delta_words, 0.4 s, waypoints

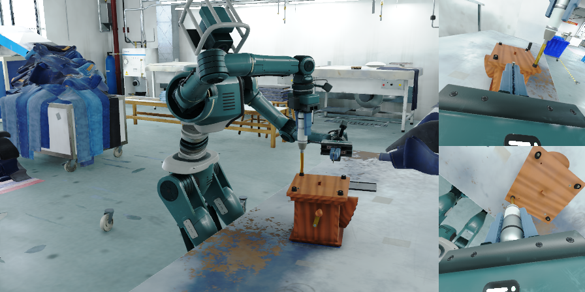R 267 308 1447, 5 100 2, 43 0 -90, 31. L 389 418 1533, -34 4 -94, -94 0 34, 2. Base. Camera 623, 0 24 97, 100 2 0

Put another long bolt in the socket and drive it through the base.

R left 1 down 5 tipnear 1 tipleft 1 close 31 L right 1 down 1 tipaway 0 open 2 B500500500
